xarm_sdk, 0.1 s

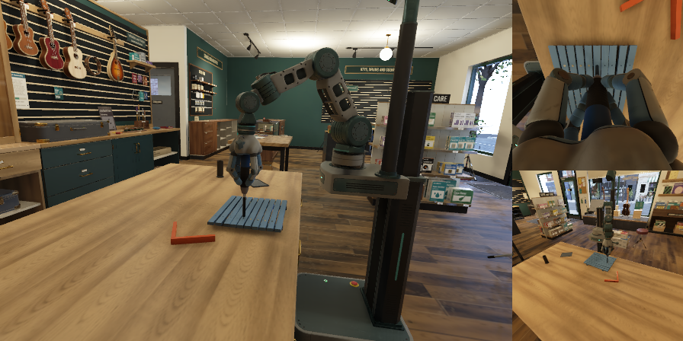R 457 334 167, 1 1 -100, 69 -73 0, 25, tips 0 -23 156, 22 0 156, 0 21 155, -22 0 156. Base. Camera 289 1224 398, 14 -97 -21, -99 -15 4
arm.set_servo_cartesian([457.3, 334.2, 166.8, 180.0, -0.5, 43.4])
arm.set_gripper_position(131)
arm.move_thumb(0.0, -22.8, 155.5)
arm.move_index(21.5, 0.0, 155.6)
arm.move_middle(0.0, 20.9, 155.4)
arm.move_ring(-22.3, 0.0, 155.8)
base.move(0.0, 0.0, 0.0)

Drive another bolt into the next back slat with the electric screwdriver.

arm.set_servo_cartesian([457.3, 334.4, 166.6, 180.0, -0.6, 43.3])
arm.set_gripper_position(52)
arm.move_thumb(1.0, -8.8, 148.5)
arm.move_index(-6.5, 0.0, 137.6)
arm.move_middle(4.0, -4.1, 140.5)
arm.move_ring(3.7, -1.0, 140.8)
